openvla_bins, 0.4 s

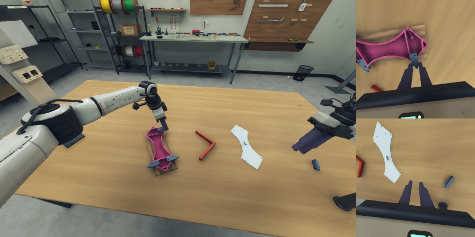R 532 133 519, -28 77 58, 93 36 -2, 24. L -73 48 683, 20 66 73, -35 -64 68, 21. Base. Head 0 44. Camera 558, 0 -72 -69

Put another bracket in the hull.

197 142 137 137 176 120 47 128 128 128 128 128 128 22 128 128 128 128 128
